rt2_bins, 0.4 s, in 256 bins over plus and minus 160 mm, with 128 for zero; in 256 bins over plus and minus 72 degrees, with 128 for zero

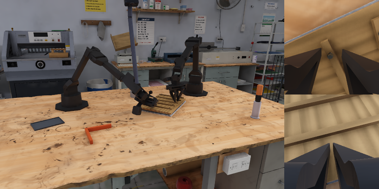R 330 -4 796, -37 65 -67, 87 49 0, 4. L 291 174 806, 0 0 -100, 26 -97 0, 24. Camera 1417 -471 1230, -90 33 -29, 34 94 1

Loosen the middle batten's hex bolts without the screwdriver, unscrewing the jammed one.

0 128 128 128 128 128 128 241 128 128 128 128 128 49 209
